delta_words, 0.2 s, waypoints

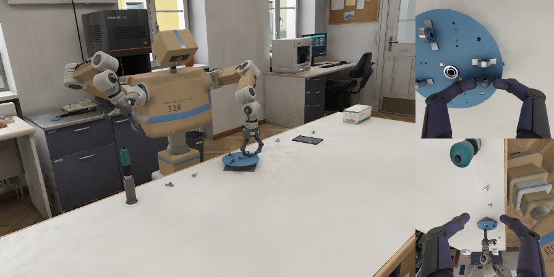R -294 367 1293, 39 90 20, -43 -1 90, 56, tips 0 -36 146, 0 36 146. L 178 603 1546, -1 100 0, 85 1 53, 27, tips 0 22 130, 0 -21 130. Base. Camera 643, -2 31 95, 100 7 0

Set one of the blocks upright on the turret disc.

R right 0 cw 1 close 1t500500500i500500500 L left 1 down 4 tipaway 0 close 2t500497500i500502501 B500501500
